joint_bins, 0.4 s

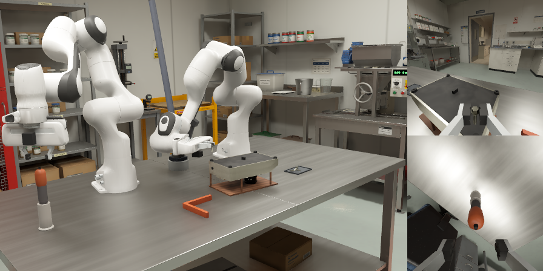R joints -2 -25 -61 145 -29 51 4, 258 -745 1006, 0 0 -100, 71 71 0, 55. L joints 51 38 34 121 -89 115 -24, 327 -77 939, 93 37 4, 37 -93 1, 11. Camera 1541 -1150 1297, -75 64 -19, 65 76 -3

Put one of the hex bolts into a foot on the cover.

128 128 128 128 128 128 128 176 137 144 121 118 124 139 132 1
